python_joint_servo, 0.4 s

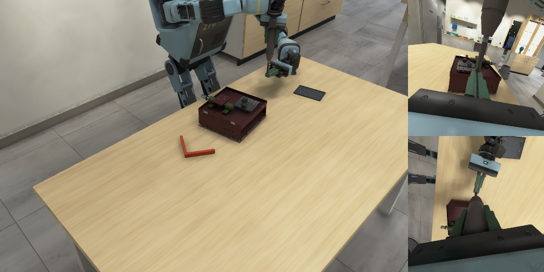R joints 126 14 -91 91 105 -92 138, 460 -12 1101, 0 0 -100, 87 49 0, 36. L joints 52 30 -52 88 -46 49 -92, 461 -1 922, -2 -100 0, -100 2 0, 2. Torso joints 460. Base. Camera 1332 -1324 1768, -55 55 -62, 71 70 0
right.servo_j([2.195, 0.246, -1.595, 1.587, 1.839, -1.611, 2.405])
right.gripper.move(0.036)
left.servo_j([0.909, 0.518, -0.909, 1.531, -0.807, 0.863, -1.606])
left.gripper.move(0.002)
torso.move(0.460)
base.move(0.000, 0.000, 0.000)

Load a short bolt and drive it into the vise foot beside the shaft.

right.servo_j([2.201, 0.242, -1.591, 1.580, 1.843, -1.619, 2.405])
right.gripper.move(0.000)
left.servo_j([0.907, 0.517, -0.906, 1.532, -0.802, 0.863, -1.608])
left.gripper.move(0.000)
